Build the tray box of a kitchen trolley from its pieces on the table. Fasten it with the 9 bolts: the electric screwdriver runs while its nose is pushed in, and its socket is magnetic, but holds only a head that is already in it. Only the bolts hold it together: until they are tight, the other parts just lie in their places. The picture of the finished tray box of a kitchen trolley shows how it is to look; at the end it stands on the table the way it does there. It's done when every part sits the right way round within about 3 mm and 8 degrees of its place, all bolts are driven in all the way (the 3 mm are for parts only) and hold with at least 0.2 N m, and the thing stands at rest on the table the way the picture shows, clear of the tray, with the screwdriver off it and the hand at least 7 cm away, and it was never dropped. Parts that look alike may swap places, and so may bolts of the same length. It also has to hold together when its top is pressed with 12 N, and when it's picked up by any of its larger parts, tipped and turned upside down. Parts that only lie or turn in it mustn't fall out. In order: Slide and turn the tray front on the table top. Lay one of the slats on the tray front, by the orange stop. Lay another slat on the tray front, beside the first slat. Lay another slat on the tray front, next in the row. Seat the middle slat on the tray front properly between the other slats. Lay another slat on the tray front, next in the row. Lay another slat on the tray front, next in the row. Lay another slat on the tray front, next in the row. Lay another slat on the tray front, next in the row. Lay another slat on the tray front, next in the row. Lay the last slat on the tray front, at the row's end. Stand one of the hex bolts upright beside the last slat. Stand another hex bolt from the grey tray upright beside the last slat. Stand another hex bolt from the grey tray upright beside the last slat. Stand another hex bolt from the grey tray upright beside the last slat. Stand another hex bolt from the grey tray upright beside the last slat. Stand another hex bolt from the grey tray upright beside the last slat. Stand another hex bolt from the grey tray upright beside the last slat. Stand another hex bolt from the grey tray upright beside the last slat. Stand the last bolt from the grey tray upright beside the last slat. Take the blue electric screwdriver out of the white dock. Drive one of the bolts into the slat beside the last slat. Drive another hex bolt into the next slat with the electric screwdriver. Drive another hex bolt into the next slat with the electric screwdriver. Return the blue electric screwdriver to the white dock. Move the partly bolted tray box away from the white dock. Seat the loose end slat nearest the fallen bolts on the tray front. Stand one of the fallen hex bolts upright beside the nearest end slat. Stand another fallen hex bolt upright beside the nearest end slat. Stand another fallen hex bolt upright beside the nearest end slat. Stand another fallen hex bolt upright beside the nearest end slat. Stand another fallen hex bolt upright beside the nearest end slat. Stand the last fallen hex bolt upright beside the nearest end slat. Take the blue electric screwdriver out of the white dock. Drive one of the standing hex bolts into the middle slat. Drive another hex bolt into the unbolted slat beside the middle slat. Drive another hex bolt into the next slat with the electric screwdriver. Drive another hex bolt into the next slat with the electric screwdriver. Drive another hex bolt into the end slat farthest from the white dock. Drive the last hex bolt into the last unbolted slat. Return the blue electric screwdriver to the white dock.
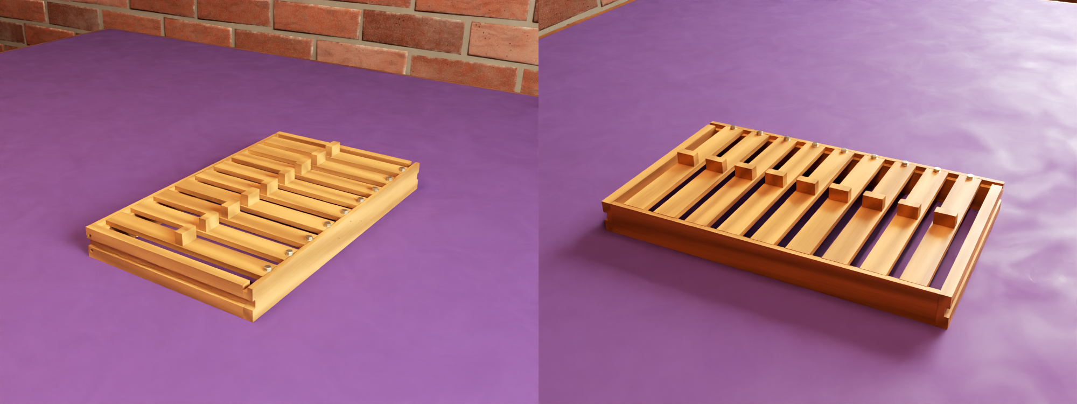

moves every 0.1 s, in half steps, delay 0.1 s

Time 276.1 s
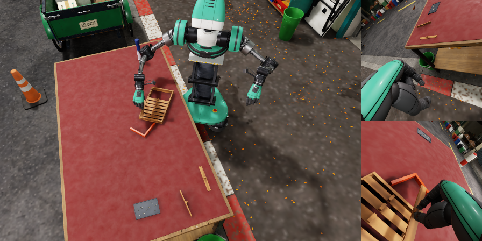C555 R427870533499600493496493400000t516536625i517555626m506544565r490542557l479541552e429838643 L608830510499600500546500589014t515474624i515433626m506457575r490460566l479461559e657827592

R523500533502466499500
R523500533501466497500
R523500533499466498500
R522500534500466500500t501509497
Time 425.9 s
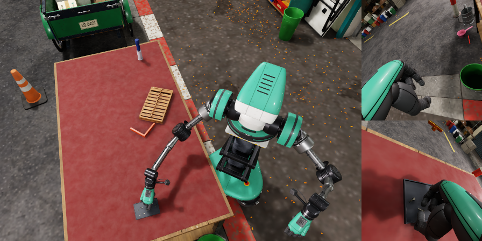C555 R451895366499600497476497403003t517534607i518560608m507543574r490540566l479539559e498846464 L627830317499600500567500574014t515474624i515433626m506457575r490460566l479461559e695827383

R500502500
hold
R500500500
hold
hold
Rt501500500
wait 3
Rt500503500i500496500
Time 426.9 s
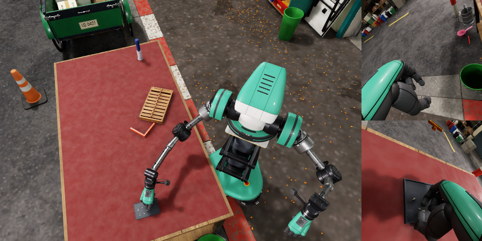C555 R451895366499600497476497403002t518535606i518560608m507543574r490540566l479539559e498846463 L627830317499600500567500574014t515474624i515433626m506457575r490460566l479461559e695827383

Rt500504500i501495500
Ri501495500
Ri501495500
Rt499501500i500495500
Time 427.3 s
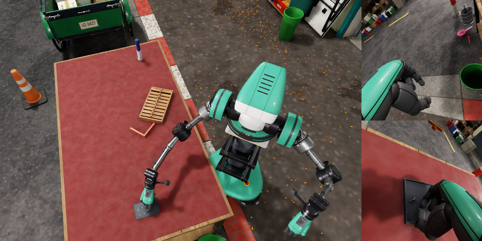C555 R451895366499600497476497403000t518538607i519555608m507543574r490540566l479539559e498846463 L627830317499600500567500574014t515474624i515433626m506457575r490460566l479461559e695827383

Rt500502500
R501500502t500504500
R501502502t500500499i500499499
R500502500t500500499i501498498m499500499r500500499
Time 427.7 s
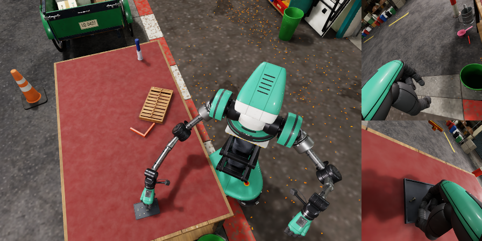C555 R451895366499600497476497403000t518540607i519552609m507543574r490540566l479539559e498846464 L627830317499600500567500574014t515474624i515433626m506457575r490460566l479461559e695827383

Rm500500498l500500499
R500502500i500498499m500500498r500500498
Rl500500498
Rm500500499
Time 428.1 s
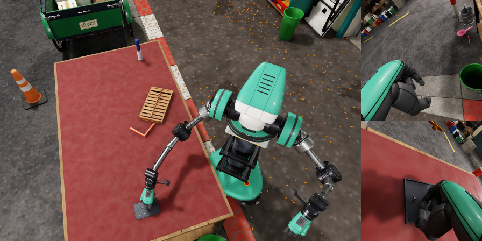C555 R451896366499600497476497403000t518539606i519552608m507543572r490540564l479539558e498846464 L627830317499600500567500574014t515474624i515433626m506457575r490460566l479461559e695827383

hold
hold
hold
R500504500
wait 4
Re513514495
R500502500
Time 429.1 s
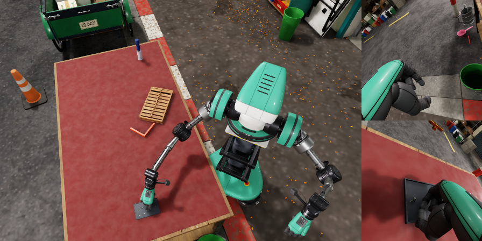C555 R451896366499600497476497403000t517539606i519552608m507543571r490540564l479539557e498846463 L627830317499600500567500574014t515474624i515433626m506457575r490460566l479461559e695827383

R500500500
R500496500
R501494502
R501490502
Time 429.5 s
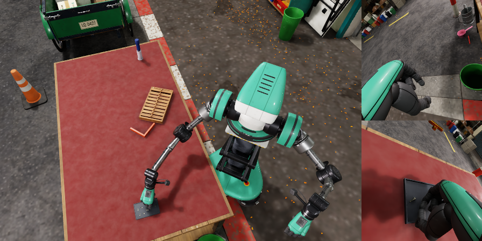C555 R451895366499600497476497403000t517538606i519551608m507543571r490540564l479539557e499848463 L627830317499600500567500574014t515474624i515433626m506457575r490460566l479461559e695827383

R500486500
R498478501
R498470501
R500456500
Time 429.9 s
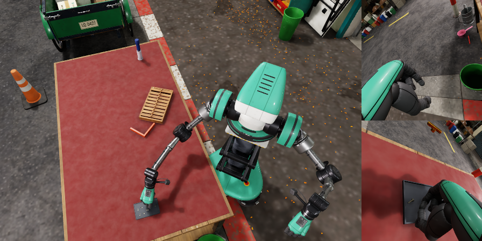C555 R451893366499600497476497403000t517538606i519551608m507543571r490540564l479539557e499847463 L627830317499600500567500574014t515474624i515433626m506457575r490460566l479461559e695827383

R500442500
R500430500
R500430500
R500442500
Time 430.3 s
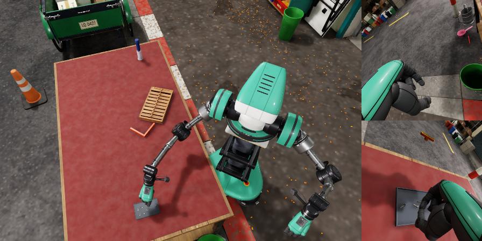C555 R451881366499600497476496403000t517538606i519551608m507543571r490540564l479539557e497845464 L627830317499600500567500574014t515474624i515433626m506457575r490460566l479461559e695827383

R500460500
R500478500
hold
hold
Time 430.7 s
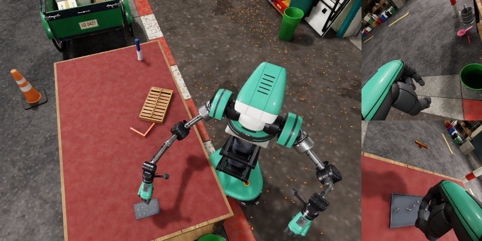C555 R451872366499600497476497403000t517538606i519551608m507543571r490540564l479539557e495842463 L627830317499600500567500574014t515474624i515433626m506457575r490460566l479461559e695827383

hold
hold
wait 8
B496497500
B490493500
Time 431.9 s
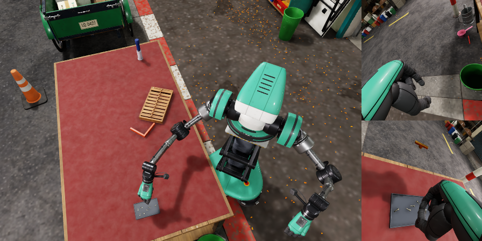C555 R451872366499600497476497403000t517538606i519551608m507543571r490540564l479539557e495842463 L627830317499600500567500574014t515474624i515433626m506457575r490460566l479461559e695827383

B482488500
B475483500
R500496507 B469478500
B463475500
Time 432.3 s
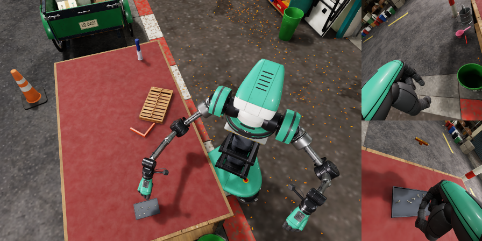C555 R450872374499600497476497403000t517538606i519551608m507543571r490540564l479539557e494842472 L626830325499600501567500574014t515474624i515433626m506457575r490460566l479461559e694827391

B458472500
B455469501
B452466501
B449465500
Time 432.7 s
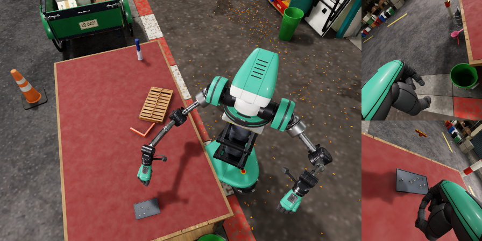C555 R447872395499600497476497403000t517538606i519551608m507543571r490540564l479539557e491842493 L624830346499600500567500574014t515474624i515433626m506457575r490460566l479461559e691827412

B449465500
B450466500
B452467500
B454469500
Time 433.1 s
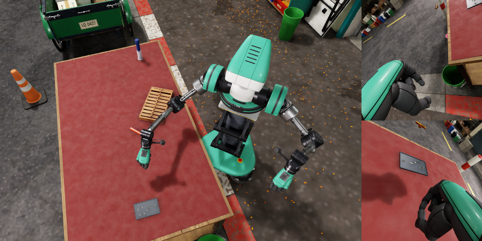C555 R444871422499600497476496403000t517538606i519551608m507543571r490540564l479539557e488842519 L620830373499600500567500574014t515474624i515433626m506457575r490460566l479461559e688827439

B458471500
B463474500
B469479500
B475483500
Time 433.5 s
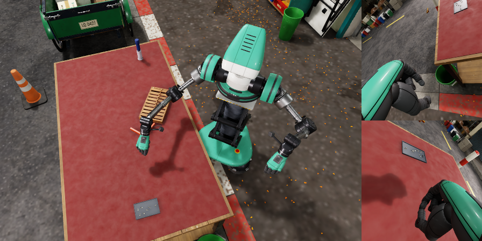C555 R441871444499600496476496403000t517538606i519551608m507543571r490540564l479539557e485842541 L617830395499600500567500574014t515474624i515433626m506457575r490460566l479461559e685827461

B483488500
B490493501
hold
hold
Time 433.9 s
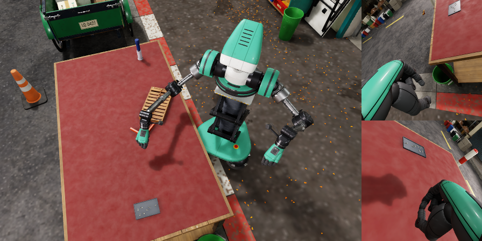C555 R439871454499600496476496403000t517538606i519551608m507543571r490540564l479539557e483842550 L616830405499600500567501574014t515474624i515433626m506457575r490460566l479461559e684827470

hold
hold
hold
hold
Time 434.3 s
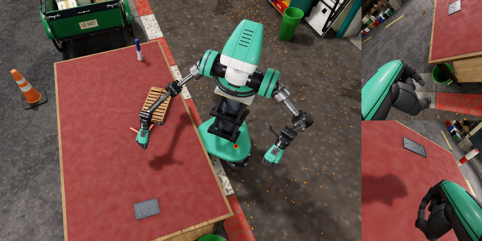C555 R440872453499600497476497403000t517538606i519551608m507543571r490540564l479539557e483842550 L616830404499600500567500574014t515474624i515433626m506457575r490460566l479461559e684827471

hold
hold
hold
hold
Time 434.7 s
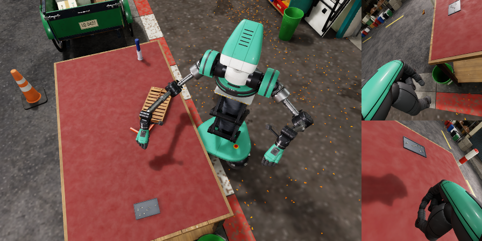C555 R440872453499600497476497403000t517538606i519551608m507543571r490540564l479539557e483842550 L616830404499600500567500574014t515474624i515433626m506457575r490460566l479461559e684827471

hold
R501500506
R500500516
R501500534
R502500556497500499500
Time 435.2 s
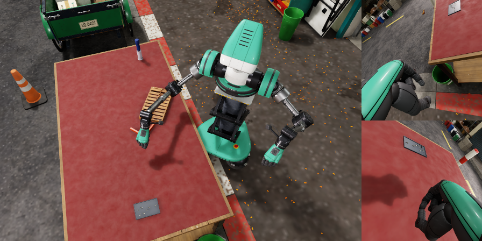C555 R440872455499600497476497403000t517538606i519551608m507543571r490540564l479539557e483842552 L616830404499600500567500574014t515474624i515433626m506457575r490460566l479461559e684827471

R503504577
R503504593497500499500
R503504602496500500500
R505504605
